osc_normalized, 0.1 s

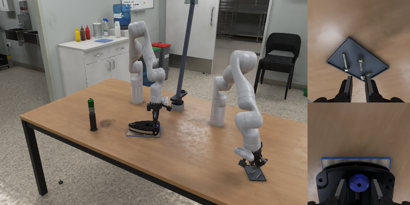R 376 43 73, 0 -1 -100, 89 46 0, 39. L 469 657 74, -41 12 -91, -30 -95 1, 20. Camera 1561 783 844, -77 -49 -42, -54 84 0

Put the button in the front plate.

[0.001, 0.000, 0.043, 0.000, 0.000, 0.000, 0.08, 0.000, 0.000, 0.000, 0.000, 0.000, 0.000, 0.54]
